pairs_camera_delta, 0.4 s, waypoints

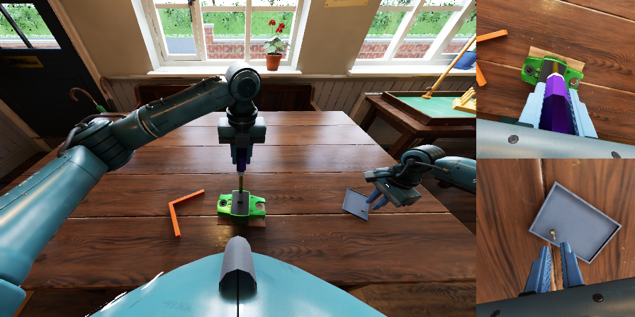R 459 153 539, 0 73 68, -16 -67 72, 14. L 9 2 453, 0 73 69, 100 -1 1, 28. Base. Head 0 43. Camera 530, 0 -73 -68

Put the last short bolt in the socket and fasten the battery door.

R: position x=-1 y=-1 z=+0 rotation rx=-0.1 ry=+0.0 rz=+0.0 | L: position x=+0 y=-2 z=-2 rotation rx=-0.1 ry=-0.1 rz=-0.2 grip=-27 | base forward=+0 left=+0 turn_left=+0.0
